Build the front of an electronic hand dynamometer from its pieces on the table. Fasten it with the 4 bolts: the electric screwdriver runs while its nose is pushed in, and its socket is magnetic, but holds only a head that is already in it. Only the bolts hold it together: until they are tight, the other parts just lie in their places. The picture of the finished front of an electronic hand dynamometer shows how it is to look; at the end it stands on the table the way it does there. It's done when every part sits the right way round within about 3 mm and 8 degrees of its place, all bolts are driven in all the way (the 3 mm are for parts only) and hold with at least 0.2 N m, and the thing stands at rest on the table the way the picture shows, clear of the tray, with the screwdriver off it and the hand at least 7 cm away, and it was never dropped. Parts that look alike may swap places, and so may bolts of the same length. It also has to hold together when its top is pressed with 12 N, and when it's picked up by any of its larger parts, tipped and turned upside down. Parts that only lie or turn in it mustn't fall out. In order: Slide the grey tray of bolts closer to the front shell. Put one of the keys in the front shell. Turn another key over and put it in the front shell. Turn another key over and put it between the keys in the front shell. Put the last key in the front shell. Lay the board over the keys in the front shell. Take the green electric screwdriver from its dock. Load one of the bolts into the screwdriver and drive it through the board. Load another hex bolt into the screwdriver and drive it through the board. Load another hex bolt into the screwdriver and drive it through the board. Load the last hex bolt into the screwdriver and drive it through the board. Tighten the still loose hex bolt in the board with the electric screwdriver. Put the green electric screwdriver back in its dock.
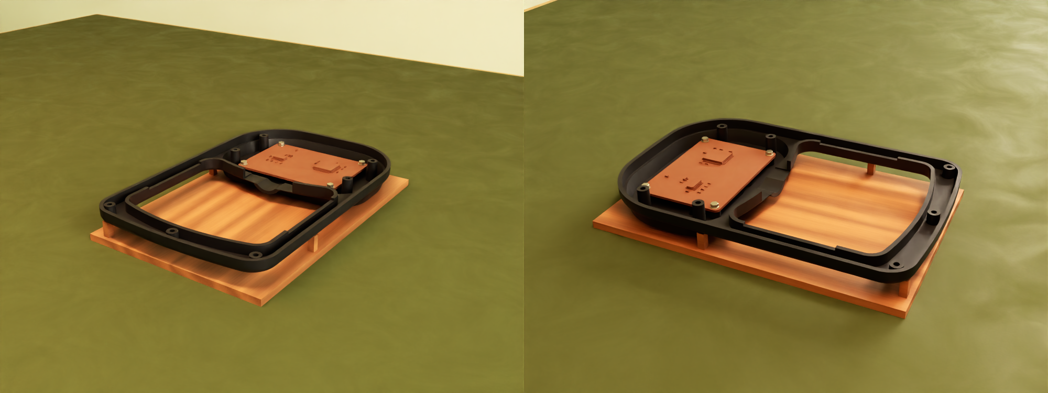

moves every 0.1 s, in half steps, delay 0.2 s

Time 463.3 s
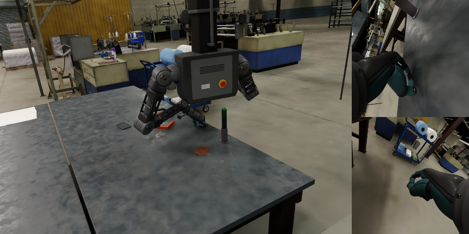C521 R603681821499600508486492599000t533578594i528610622m506540564r490538559e625643705 L535697687525589539413502550013t517473607i517435608m506455563r490457556e442656619

L500504500527520479500e487492481
L500504502527518479500
L502504502527518479500
L500504502527518481500
L500504504527520481500
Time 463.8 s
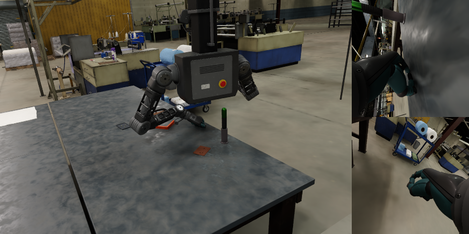C521 R603681821499600508486492599000t533578594i528610622m506540564r490538559e625643705 L536697688548570552424503565013t517473607i517435608m506455563r490457556e437654614

L496506500521516485500
L488508491510508490500
L481508483t501497499i501504499
L477506479t501500500i500501500
L479504479498500506500t501503500i500498500
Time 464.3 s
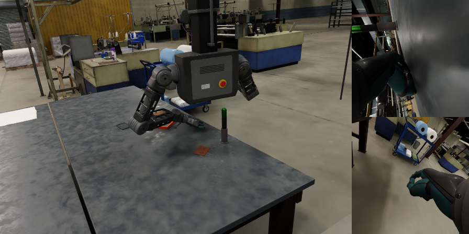C521 R604681821499600508487492599000t533578594i528610622m506540564r490538559e625643705 L536697688564552557434501575013t516473607i517435609m506455563r490457556e436653612

L481498483491500512500t500505500i499496499
L489488487485502517500t500507500i499492499m500501503r500501502
L494476496479502523500m500500506r500501505
L500472500477500527500t500501500i500497500m500500506r500501505
L502472502477500527500m500500506r500501506
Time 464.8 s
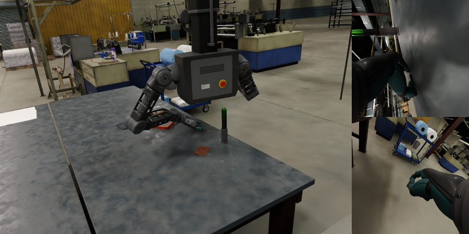C521 R603682821499600508487492599000t533578594i528610622m506540564r490538559e625643705 L531696684561558554434500575020t516478607i517430608m506455564r490457556e431650611

L500480500481500521500i500501500m500501505r500501505
Lm500501504r500501504
hold
L500500498
Lr500500501
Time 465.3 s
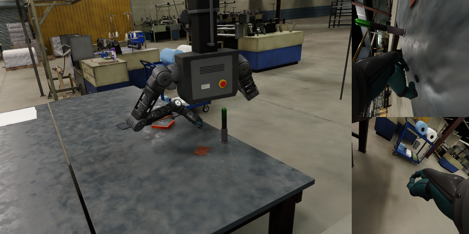C521 R603681821499600508487492599000t533578594i528610622m506540564r490538559e625643705 L530691684548577542434500575022t516479607i517427608m506457573r490459565e431650620

hold
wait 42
L500500500500498500500
L500500500496492500500
L500500500492486502500t500499499i500501499
L502500500488478501500i500501500
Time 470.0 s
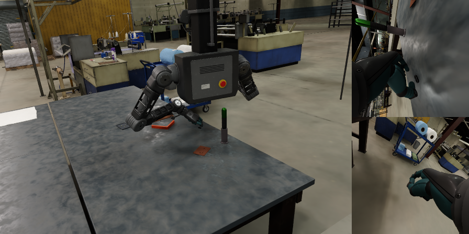C521 R603681821499600508487492599000t533578594i528610622m506540564r490538559e625643705 L530691683548577543433500574022t516479607i517428608m506457574r490460566e431650620

L502498502486472501500i500501500
L502498504484468499500t501497499i501503499r500500499
L500498504484468499500t501494499i501506498m500500497r500500497
L500498504484468501500t501490498i501509497
L500498504484468501500t501494499i501506498m500500497r500500497
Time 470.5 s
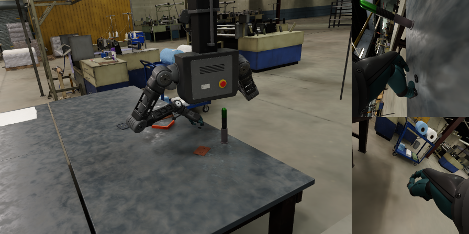C521 R603681821499600508486492599000t533578594i528610622m506540564r490538559e625643705 L530691684538582543418508557018t517476606i517430607m506457574r490460566e432651616

L502498504484468501500t500504502i500496502m500500502r500500502
L502500504484466501500t500506502i499495503
L500500504484466501500m500500503e523512475
L500500504484468501500t500501500
L500500502484468501500t500499500
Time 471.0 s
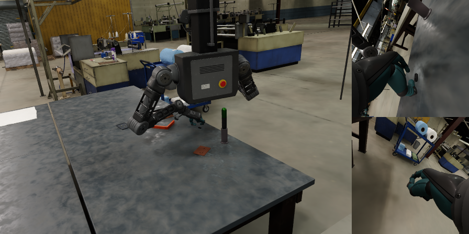C521 R603681821499600508487492599000t533578594i528610622m506540564r490538559e625643705 L530691685526588539406513532014t517474606i518432607m506457573r490460565e435652611

L500498504484468501500t499500500i500501500
L500500504484468501500t500497499i501504498m500500499r500500499
L500500504484468501500t500495499i501506498m500500497r500500497
L500500504484466501500t501491498i501508497m500500497
L500498504484466501500t501494499i501505499m500500497r500500497
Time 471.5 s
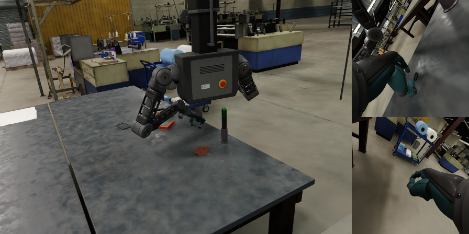C521 R603681821499600508487492599000t533578594i528610622m506540564r490538559e625643705 L529691685513594530401515498013t517473606i518434607m506457573r490460565e441655605

L500500504484468501500t500503501i499497502m500500502r500500503
L500502506484468501500t500504502m500500502
L500500506484468501500m500500502
L500500506484468501500t500501500i500501500m500499502e549510484
L500500506484468501500i500501500
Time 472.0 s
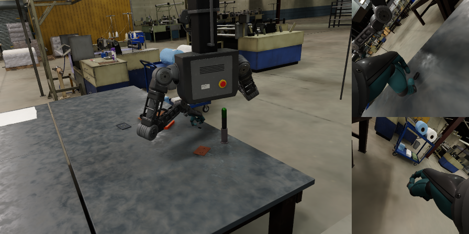C521 R603681821499600508487492599000t533578594i528610622m506540564r490538559e625643705 L529692686505598518406511467010t518471606i518435608m506457572r490460566e450658600

L502500506484468501500t500499500
L500500506484470501500
L500500504486474501500t499500500i500501500
L500502502490480502500t500499500
L500502502494486502500
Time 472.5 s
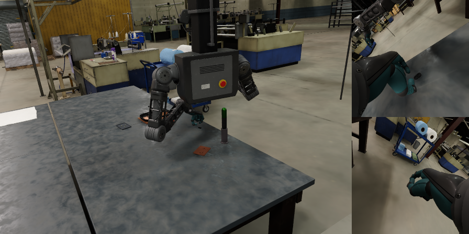C521 R603681821499600508487492599000t533578594i528610622m506540564r490538559e625643705 L529692687501600504420503441009t518470606i518436608m506456574r490459566e462661597

hold
hold
L498500500500500500500
hold
hold
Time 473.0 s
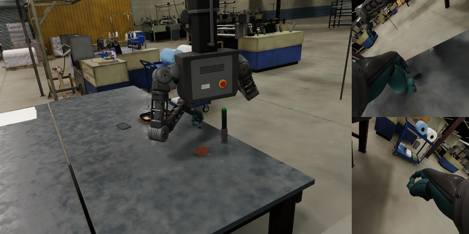C521 R603681821499600508487492599000t533578594i528610622m506540564r490538559e625643705 L529692687500600500425500434008t518470606i518436608m506456574r490459566e466661596

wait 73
L502500500
L504504498502498498500
L504508498
L504512496502498498500
L504512498502498496500
L506510498502496496500
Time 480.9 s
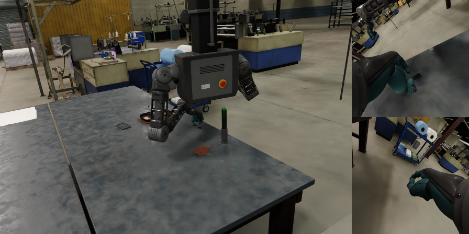C521 R603681821499600508487492599000t533578594i528610622m506540564r490538559e625643705 L529693687501600501426502433008t518470606i518436608m506456574r490459566e466661595

L504510498502496496500
L504510498502498498500
L502512498
L502512500
L502512500
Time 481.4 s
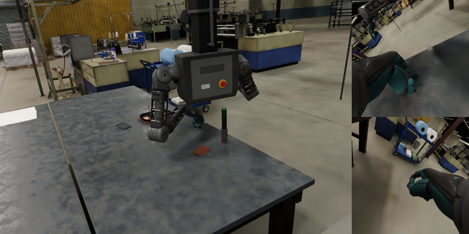C521 R603681821499600508487492599000t533578594i528610622m506540564r490538559e625643705 L530696687504600503427505432008t518470606i518436608m506456574r490459566e466660593

L500508500
hold
L498504500
L500506500
L500506500
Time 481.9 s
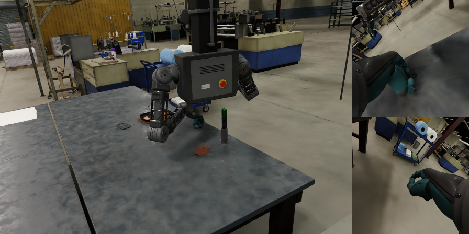C521 R603681821499600508487492599000t533578594i528610622m506540564r490538559e625643705 L530698687504600503427505432008t518470606i518436608m506456574r490459566e466660593

L500504500
L500500500
Lt500501501
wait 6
Lt499501500
hold
hold
L500502498
hold
hold
Lt501496501i501505500
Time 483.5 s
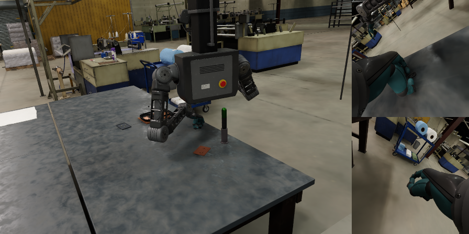C521 R603681821499600508487492599000t533578594i528610622m506540564r490538559e625643705 L530699686504600503427505432009t517470606i518436608m506456574r490459566e466660592

hold
Li501505500
Lt500497500i500505500
Lt500499500i499500500
Lt500501499i500502499r500500499
Lt501499498i501503498m500500497r500500497
